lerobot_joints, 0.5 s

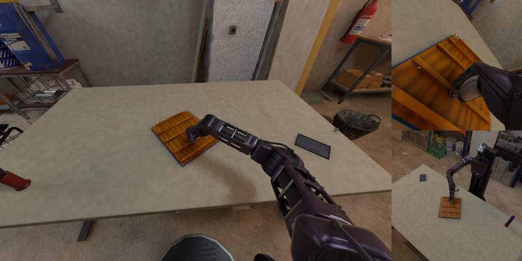R joints 57 28 -66 87 49 -60 20, 570 -27 23, 0 1 -100, 82 57 0, 6, tips 12 28 105, 18 46 107, 3 47 105, -10 46 103, -23 47 92. Torso joints 584. Base. Head -5 45. Camera 132 -9 547, 70 -6 -71, -9 -100 0
{"j1.pos": 57.5, "j2.pos": 27.9, "j3.pos": -66.1, "j4.pos": 87.5, "j5.pos": 49.2, "j6.pos": -59.8, "j7.pos": 20.5, "grip.pos": 7, "thumb_x.pos": 12.4, "thumb_y.pos": 28.3, "thumb_z.pos": 104.9, "index_x.pos": 17.9, "index_y.pos": 45.8, "index_z.pos": 106.5, "middle_x.pos": 3.4, "middle_y.pos": 47.1, "middle_z.pos": 105.3, "ring_x.pos": -10.4, "ring_y.pos": 46.2, "ring_z.pos": 102.7, "little_x.pos": -23.4, "little_y.pos": 47.2, "little_z.pos": 91.9, "t1.pos": 583.9, "forward.pos": 0.0, "left.pos": 0.0, "turn_left.pos": 0.0, "pan.pos": -5.2, "tilt.pos": 45.5}

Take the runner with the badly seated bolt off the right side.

{"j1.pos": 59.3, "j2.pos": 28.2, "j3.pos": -65.3, "j4.pos": 89.2, "j5.pos": 50.5, "j6.pos": -62.5, "j7.pos": 21.0, "grip.pos": 0, "thumb_x.pos": 13.5, "thumb_y.pos": 38.2, "thumb_z.pos": 101.8, "index_x.pos": 17.0, "index_y.pos": 41.7, "index_z.pos": 104.1, "middle_x.pos": 3.3, "middle_y.pos": 45.0, "middle_z.pos": 105.0, "ring_x.pos": -10.4, "ring_y.pos": 41.6, "ring_z.pos": 102.0, "little_x.pos": -23.4, "little_y.pos": 40.6, "little_z.pos": 91.9, "t1.pos": 583.9, "forward.pos": 0.0, "left.pos": 0.0, "turn_left.pos": 0.0, "pan.pos": -5.2, "tilt.pos": 45.5}
